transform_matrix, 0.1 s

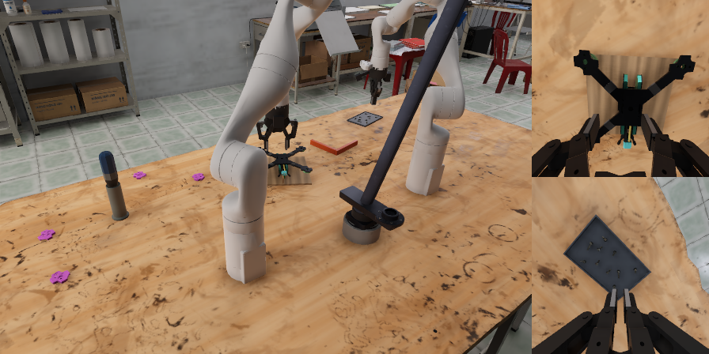R 564 -636 849, 0 0 -100, 83 -55 0, 8. L 405 0 863, 0 0 -100, -47 -88 0, 58. Camera -542 664 1433, 72 -47 -52, -55 -84 0
right matrix: 0.554 0.832 0.002 0.564 0.832 -0.554 0.005 -0.636 0.005 -0.001 -1.000 0.849; gripper: 0.008
left matrix: 0.883 -0.469 -0.004 0.405 -0.469 -0.883 -0.002 0.000 -0.002 0.003 -1.000 0.863; gripper: 0.058

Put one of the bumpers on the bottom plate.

right matrix: 0.554 0.833 0.001 0.564 0.832 -0.554 0.004 -0.636 0.004 -0.001 -1.000 0.849; gripper: 0.009
left matrix: 0.926 -0.378 -0.002 0.424 -0.378 -0.926 0.001 0.023 -0.002 -0.001 -1.000 0.896
